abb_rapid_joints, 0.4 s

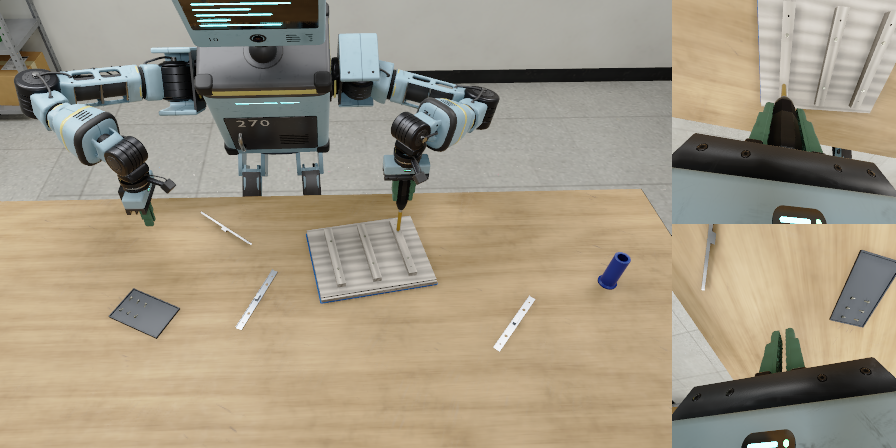R joints 147 65 -119 125 -83 81 -32, 416 -304 913, 0 0 -100, 100 -2 0, 7. L joints 88 75 -47 131 92 -105 53, 374 350 933, 0 1 -100, -1 -100 -1, 29. Torso joints 371. Base. Camera 1349 127 1871, -68 3 -73, 5 100 0
T_ROB_R: MoveAbsJ [147.5,64.7,-118.6,125.1,-82.5,80.8,-31.7], vmax, fine, tool0;
T_ROB_R: g_MoveTo 6.9;
T_ROB_L: MoveAbsJ [87.9,75.2,-46.5,131.3,92.1,-104.8,53.0], vmax, fine, tool0;
T_ROB_L: g_MoveTo 29.4;
Set_torso [370.6];
Set_base [0.0,0.0,0.0];

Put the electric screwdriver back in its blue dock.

T_ROB_R: MoveAbsJ [147.1,64.6,-118.8,125.1,-82.8,80.5,-31.7], vmax, fine, tool0;
T_ROB_R: g_MoveTo 8.5;
T_ROB_L: MoveAbsJ [97.5,72.8,-45.2,128.7,99.7,-112.6,55.0], vmax, fine, tool0;
T_ROB_L: g_MoveTo 0.4;
Set_torso [372.8];
Set_base [0.0,0.1,0.0];
